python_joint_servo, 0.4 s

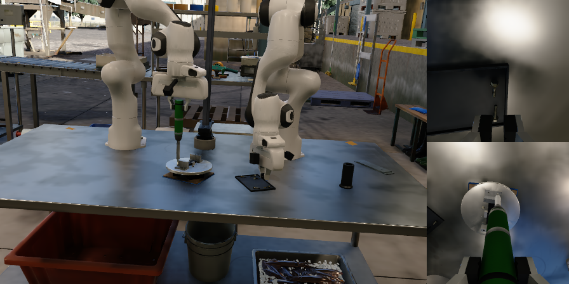R joints 74 -7 -35 134 -6 51 57, 448 -59 1033, 1 -1 -100, -26 -97 1, 30. L joints 20 18 -8 151 -20 4 -35, 484 253 810, 13 4 -99, 91 39 14, 10. Camera 1883 149 1309, -96 -6 -27, -7 100 4
right.servo_j([1.284, -0.118, -0.613, 2.345, -0.104, 0.892, 0.999])
right.gripper.move(0.030)
left.servo_j([0.354, 0.318, -0.143, 2.638, -0.348, 0.073, -0.603])
left.gripper.move(0.010)

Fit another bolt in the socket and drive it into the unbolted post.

right.servo_j([1.283, -0.120, -0.613, 2.345, -0.105, 0.894, 0.999])
right.gripper.move(0.000)
left.servo_j([0.362, 0.326, -0.152, 2.637, -0.350, 0.064, -0.593])
